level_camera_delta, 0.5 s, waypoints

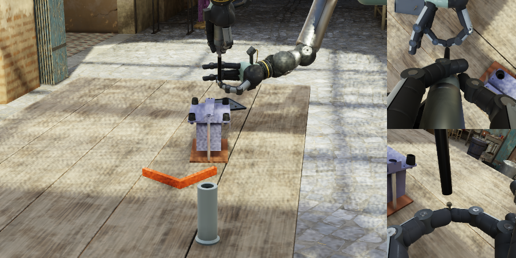R 75 434 1881, -88 21 -42, -47 -37 80, 0, tips 0 -9 128, 23 77 146, 0 5 130, -23 78 145. L 77 300 1809, 2 91 41, 42 36 -83, 24, tips 0 14 143, 23 9 139, 0 -27 145, -23 -1 146. Camera 568, 0 29 96, 100 1 0

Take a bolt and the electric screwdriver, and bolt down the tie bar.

R499492495500501500500t500505496i500501500m500494496r500500500 L500499500500500500486t500474485i500501500m500530487r500501500
